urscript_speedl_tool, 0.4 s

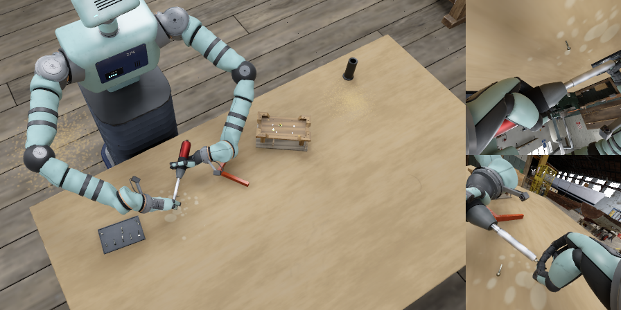R -210 1435 663, 24 92 32, 96 -18 -20, 0, tips 16 34 90, 16 45 91, 5 38 53. L -218 1390 796, -86 -35 -37, 46 -85 -27, 0, tips 12 -34 101, 17 -40 102, 4 -37 101. Base. Camera 1492, 0 86 52, 100 0 0

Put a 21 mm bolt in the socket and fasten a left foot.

speedl(in_tool([0.007, 0.000, 0.003, 0.00, 0.00, 0.00]), a=5) # right
rq_move(255) # right
set_thumb([0.000, 0.000, 0.000]) # right
set_index([0.000, 0.000, 0.000]) # right
set_middle([0.000, 0.000, 0.000]) # right
speedl(in_tool([0.000, 0.000, 0.000, 0.00, 0.00, 0.00]), a=5) # left
rq_move(255) # left
set_thumb([0.000, 0.000, 0.000]) # left
set_index([0.000, 0.000, 0.000]) # left
set_middle([0.000, 0.000, 0.000]) # left
set_base([0.000, 0.000, 0.000])
